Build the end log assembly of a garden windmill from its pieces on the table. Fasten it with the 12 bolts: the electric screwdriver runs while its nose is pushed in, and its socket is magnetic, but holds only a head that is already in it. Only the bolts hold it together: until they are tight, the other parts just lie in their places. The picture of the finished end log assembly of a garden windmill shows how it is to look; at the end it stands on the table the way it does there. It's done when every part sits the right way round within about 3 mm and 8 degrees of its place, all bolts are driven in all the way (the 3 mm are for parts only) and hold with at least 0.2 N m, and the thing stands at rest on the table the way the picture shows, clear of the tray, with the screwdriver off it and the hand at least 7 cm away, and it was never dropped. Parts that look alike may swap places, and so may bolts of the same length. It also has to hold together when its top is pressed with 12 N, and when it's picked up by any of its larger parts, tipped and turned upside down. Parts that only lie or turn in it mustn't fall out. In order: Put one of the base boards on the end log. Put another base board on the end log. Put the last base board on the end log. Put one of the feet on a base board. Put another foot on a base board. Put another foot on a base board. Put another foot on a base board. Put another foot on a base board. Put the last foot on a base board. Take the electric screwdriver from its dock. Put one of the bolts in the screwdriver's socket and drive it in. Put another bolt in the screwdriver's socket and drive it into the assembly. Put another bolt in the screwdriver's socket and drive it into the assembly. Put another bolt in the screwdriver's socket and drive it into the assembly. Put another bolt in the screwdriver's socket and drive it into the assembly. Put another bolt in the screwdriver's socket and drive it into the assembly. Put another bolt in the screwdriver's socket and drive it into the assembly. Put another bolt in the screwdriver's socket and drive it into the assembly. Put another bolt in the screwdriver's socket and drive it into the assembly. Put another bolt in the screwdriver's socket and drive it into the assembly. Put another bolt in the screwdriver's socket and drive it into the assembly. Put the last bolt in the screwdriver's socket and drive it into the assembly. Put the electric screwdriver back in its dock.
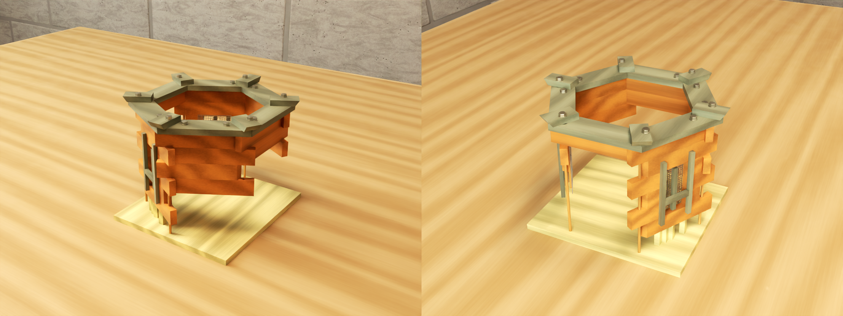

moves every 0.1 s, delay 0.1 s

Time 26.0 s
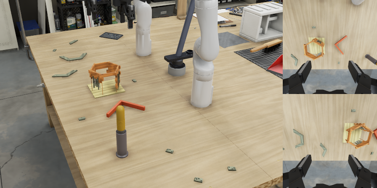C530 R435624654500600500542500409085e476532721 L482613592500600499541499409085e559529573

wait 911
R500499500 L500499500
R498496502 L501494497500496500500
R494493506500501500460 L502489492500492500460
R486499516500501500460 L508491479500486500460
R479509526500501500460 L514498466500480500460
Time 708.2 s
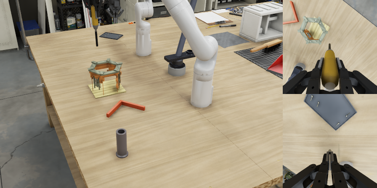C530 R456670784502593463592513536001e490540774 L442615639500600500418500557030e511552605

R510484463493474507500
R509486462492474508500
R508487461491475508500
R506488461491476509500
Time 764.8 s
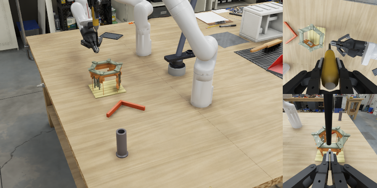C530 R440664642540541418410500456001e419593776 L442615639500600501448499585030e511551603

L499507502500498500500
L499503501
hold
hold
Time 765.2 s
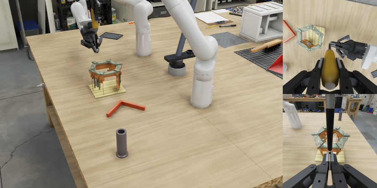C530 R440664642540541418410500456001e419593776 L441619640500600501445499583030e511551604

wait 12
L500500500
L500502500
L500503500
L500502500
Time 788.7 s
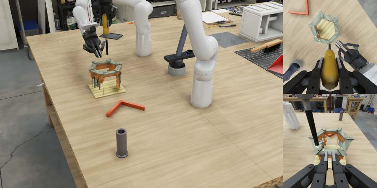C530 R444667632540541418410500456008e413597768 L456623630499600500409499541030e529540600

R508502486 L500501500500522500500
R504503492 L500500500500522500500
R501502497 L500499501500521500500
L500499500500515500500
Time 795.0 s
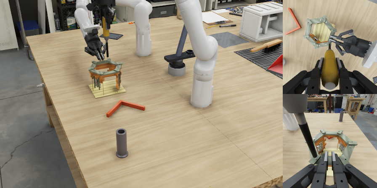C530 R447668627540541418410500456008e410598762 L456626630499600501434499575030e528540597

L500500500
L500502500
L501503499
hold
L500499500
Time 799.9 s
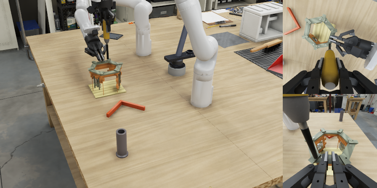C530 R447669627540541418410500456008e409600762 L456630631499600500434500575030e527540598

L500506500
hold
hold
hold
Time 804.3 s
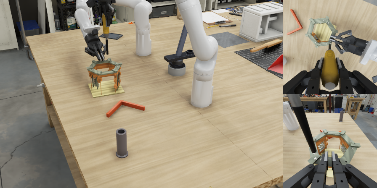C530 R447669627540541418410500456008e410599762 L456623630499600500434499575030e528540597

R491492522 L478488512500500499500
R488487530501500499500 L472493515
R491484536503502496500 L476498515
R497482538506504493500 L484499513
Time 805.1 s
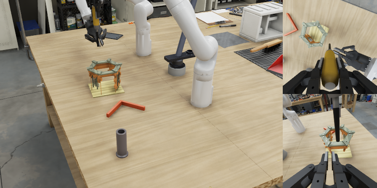C530 R444658651538546420408515465008e432576780 L443615638500600500434500575030e513550605

R513486541516515482500
R513487540516515482500
R512488540515516482500
R512488540515517482500
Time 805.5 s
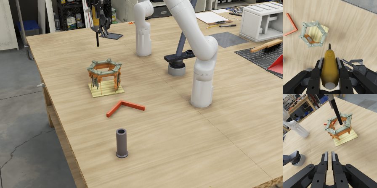C530 R450651671533556424412548496008e457555781 L443615638499600500434499575030e513550605

R512490541515517483500
R512492543515517483500
R511492545514518483500
R510491547514519483500
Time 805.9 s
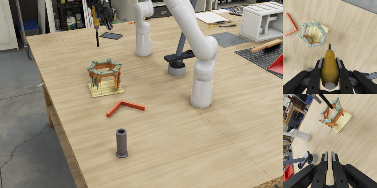C530 R455647686529563428427563525008e482540770 L443615638499600500434499575030e513550605

R509494546514519484500
R508498544513520484500
R507499544513520485500
R506499545513520485500 L500499500
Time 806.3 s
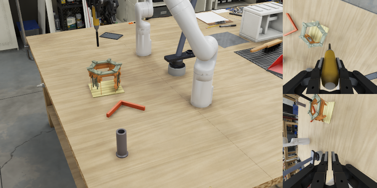C530 R460644708524571434459569559008e497532755 L443615638499600500434499575030e513550605

R503500545512521485500
R501502546512522486500
R500503548512522487500
R499504549512522487500
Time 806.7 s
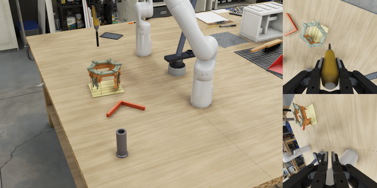C530 R462644727519577439495562578008e500531749 L443615638499600500434499575030e513550605

R497507549511523487500
R495509547511524488500e499504515
R494511546511524489500
R494513546510524489500
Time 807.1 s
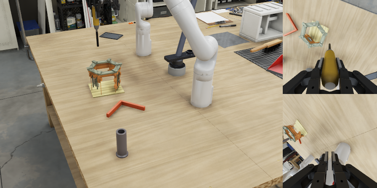C530 R462646744515582445528550582008e500532753 L443615638499600500434499575030e513550605

R494514545509525490500
R493514544510525491500
R492515543509525491500
R491518544508526491500
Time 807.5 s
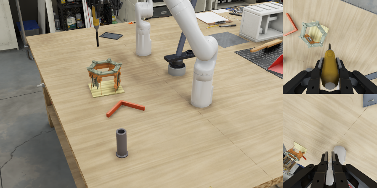C530 R459651765508588453567530568008e498534760 L443615638499600500434499575030e513550605

R489521542508526492500e492509522
R486523539508526493500
R485524537507527493500
R484525536507527494500
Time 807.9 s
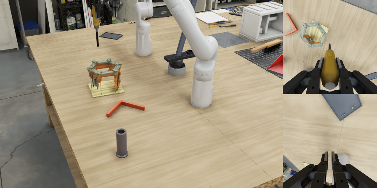C530 R455658781503591459589516543008e494538769 L443615638499600500434499575030e513550605

R482526534506527495500
R481527531506527495500
R483529529505527495500
R485531527505527496500e486513517
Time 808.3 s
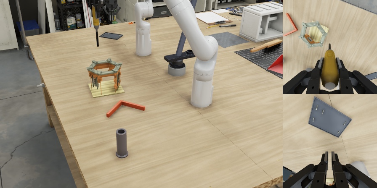C530 R447671797496595468600504501008e487543777 L443615638499600500434499575030e513550605

R486533525504524497500
R484533522503519498500
R487533516502512499500
R491531511502506500500
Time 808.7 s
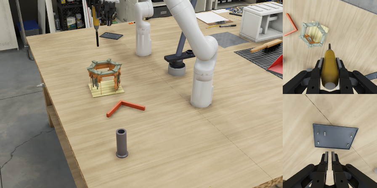C530 R441684808491596475594500466008e480549786 L443615638499600500434499575030e513550605

R494523505
R498514503
R500506501
hold
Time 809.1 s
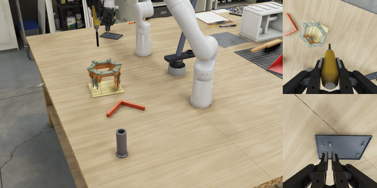C530 R438694811490597477592500461008e476555792 L443615638499600500434499575030e513550605

hold
R500500500
hold
hold
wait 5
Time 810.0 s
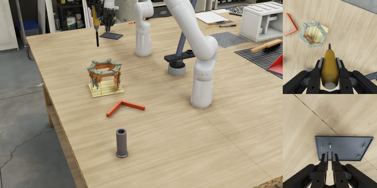C530 R438695811490597477592500462008e476555792 L443615638499600500434499575030e513550605

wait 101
R501503500
R501506501500499500500
R501511501
R499512501500499500500
R499510500
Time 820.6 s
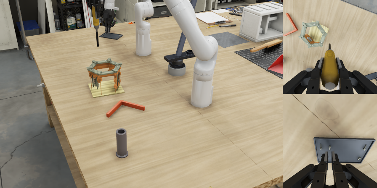C530 R439698811490597477593500462008e475557794 L443615638499600500434499575030e513550605

R499506500
hold
R500500500500500500492
hold
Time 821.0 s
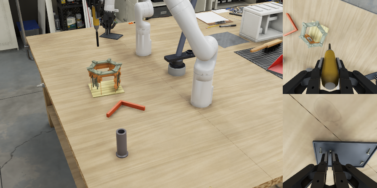C530 R438700812490597477593500463008e474559795 L443615638499600500434499575030e513550605

hold
hold
hold
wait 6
R500495500 L500499500500498500500
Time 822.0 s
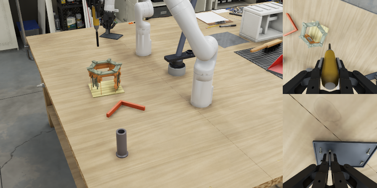C530 R438700812490597477593500463001e474559795 L443615638499600500434499575030e513550605

R501487499500499500500 L500499501500496500500
R504476495500496501500 L500500501500493500500
R508471489499491501500e515483485 L500500501500491500500
R512469482498484502500 L500500501500492500500
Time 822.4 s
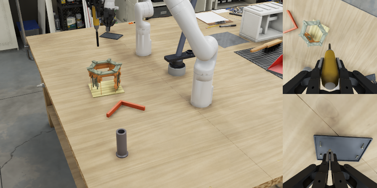C530 R440693810491597476594501467001e476555792 L443615639499600500428499570030e513550605

R514470477497479502500 L500499501500495500500
R515472473496475503500 L500499500500497500500
R515473472495473504500
R515475470494473504500
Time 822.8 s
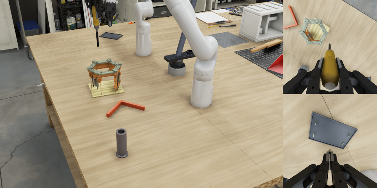C530 R445681800496595470600504499001e484548785 L443615639499600500423500564030e513551606

R515475470494473505500
R514478468494474505500
R513479468494474506500e515492490
R513482466493474507500
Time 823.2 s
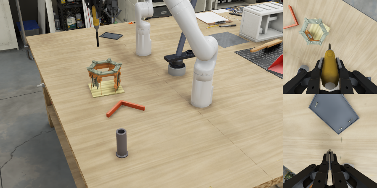C530 R451671787502593463592513536001e490543778 L443615639499600500423500564030e513551606

R512483465492474507500
R511485463492474507500
R510487461492475508500
R510488458491476509500
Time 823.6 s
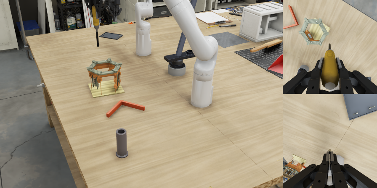C530 R457664772508589456570527566001e495539773 L443615639499600500423500564030e513551606

R508488458491476509500
R506489459491476510500e507497495
R504490459490476510500
R502492459489477510500
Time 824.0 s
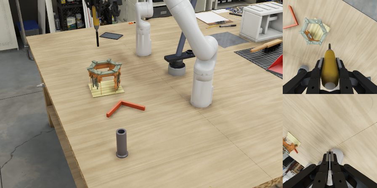C530 R459659754513585449538544582001e498537768 L443615639499600500423500564030e513551606

R501493459489477511500
R501494460489477512500
R500495460489478512500
R498497460488479512500e495508518
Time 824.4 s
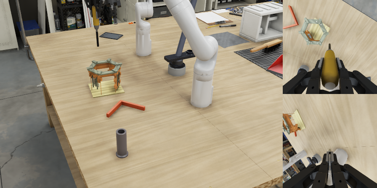C530 R460657739518580443505557582001e498537769 L443615639499600500423500564030e513550606

R496499459487479513500
R496501459487479513500
R495503458488480514500
R493504458487481515500
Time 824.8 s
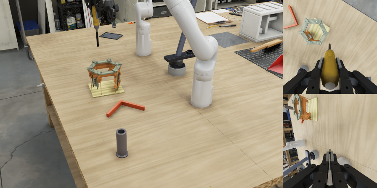C530 R458657719525572435465569563001e493541777 L443615639499600500423499564030e513550606

R491504460487481515500
R490504461486481515500 L500500500
R490503460486482515500
R488504460486483516500
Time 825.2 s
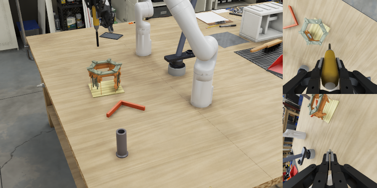C530 R455658704529566431438568539001e481551788 L443615639499600500423499564030e513550606

R486505460485483517500
R486506461485484517500
R486508462485484516500
R486509461485485517500
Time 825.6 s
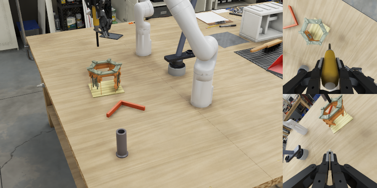C530 R449660685534557425415553502001e461566796 L443615639499600500423499564030e513550606

R485510461484486517500
R485509462484486518500
R484509463484486518500
R485508463485488517500
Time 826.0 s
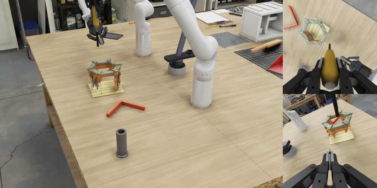C530 R443664669538548421408527473001e440586797 L443615639499600500423499564030e513550606

R487507462486490515500
R489505459490493512500
R493503459493495508500
R501498464
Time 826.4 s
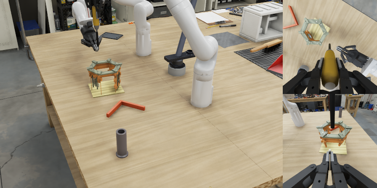C530 R438667652540542419410503457001e424604790 L443615639499600500423499564030e513550606

R506493472499500501500
R508491482
R506493490 L500499500
R503497496
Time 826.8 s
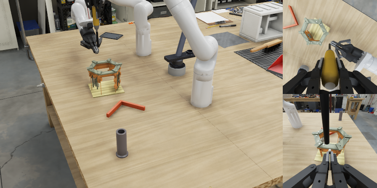C530 R440664641541541419411500455001e416604780 L443615639499600500423500564030e513550606

hold
R500500500
hold
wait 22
L499501499500501500500
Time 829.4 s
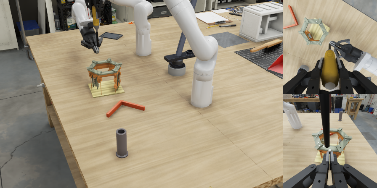C530 R440664640541541418410500456001e416604779 L443615639499600500423499564030e513550606

L497504497500502500500
L497505497500502500500
L499506498500502500500
L501504500500503500500
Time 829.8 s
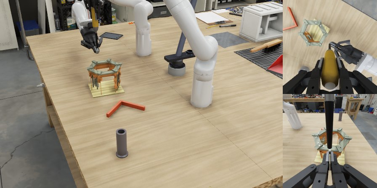C530 R440664640540541418410500456001e416604779 L442617638500600500425500566030e513551605

L500503500500503500500
hold
L500500499
hold
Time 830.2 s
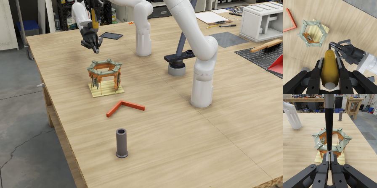C530 R440664640541541418410500456001e416604779 L442618638500600500427500568030e513550605

hold
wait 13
L499500500
hold
hold
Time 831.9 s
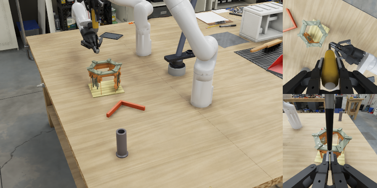C530 R440664640541541418410500456001e416604779 L442619638500600500427500568030e513550605

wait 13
L500500499
L500502499
L501502499
L501502501
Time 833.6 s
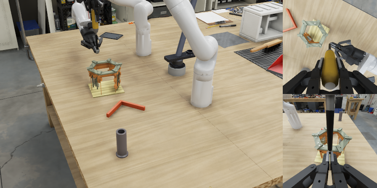C530 R440664640541541418410500456001e416604779 L442619638500600500427500568030e513550605

R500499500
hold
hold
hold
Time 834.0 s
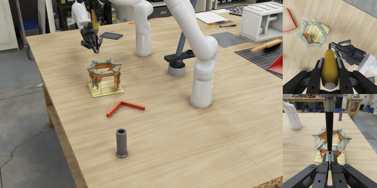C530 R440664640541541418410500456001e416603779 L442619638499600500427500568030e513550605

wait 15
L500501500500499500500
L500501500500495500500
L500500500500491500500
L500500500500489500500
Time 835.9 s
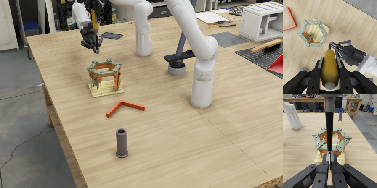C530 R440664640540541419410500456001e416603779 L442619638499600500424500565030e513550605

L500500500500490500500
hold
hold
hold
